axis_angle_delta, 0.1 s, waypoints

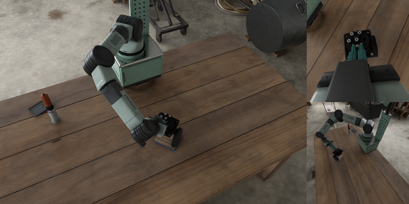R 470 -72 172, -42 61 -68, 82 57 0, 8. Camera 1028 -410 1113, -57 29 -77, 44 90 2

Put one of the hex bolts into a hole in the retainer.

position: 0.1 -0.1 -0.6; rotation: 0.89 0.46 0.00 5.2; gripper: 0.0
